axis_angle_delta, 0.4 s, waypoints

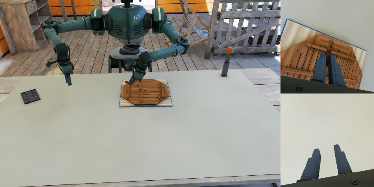R 481 -364 143, 0 0 -100, -87 -50 0, 28. L 460 9 115, -25 -43 -87, -95 -4 30, 7. Base. Camera 1610 23 793, -83 3 -55, 5 100 -1

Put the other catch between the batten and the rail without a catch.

right position: 0.0 0.0 0.0
left position: 1.3 -0.1 -1.5; rotation: 0.02 -0.47 -0.88 28.8; gripper: 0.0
base: 0.0 0.0 0.0
